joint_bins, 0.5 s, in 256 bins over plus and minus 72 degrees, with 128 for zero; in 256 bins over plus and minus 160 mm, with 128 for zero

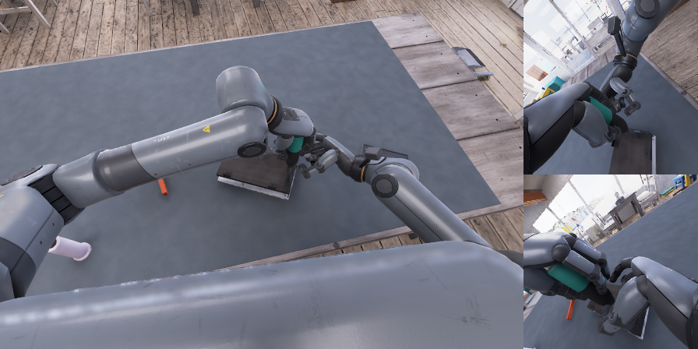R joints -27 46 -13 134 70 -30 46, 409 -134 174, 3 94 -35, 98 -10 -19, 29, tips 18 16 108, 27 77 109, 6 44 75, -13 40 66. L joints 45 30 -62 122 49 -68 13, 406 -118 212, -1 -1 -100, -25 97 -1, 25, tips 17 -26 123, 25 -68 125, 6 -68 124, -14 -61 121. Torso joints 715. Base. Camera 113 -9 690, 45 -6 -89, -13 -99 0

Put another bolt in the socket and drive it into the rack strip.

130 123 122 127 119 128 131 77 128 128 128 128 128 128 128 128 128 128 128 128 128 128 128 128 128 128 128 28 128 128 128 128 128 128 128 128 128 128 128 128 128 128 128 128
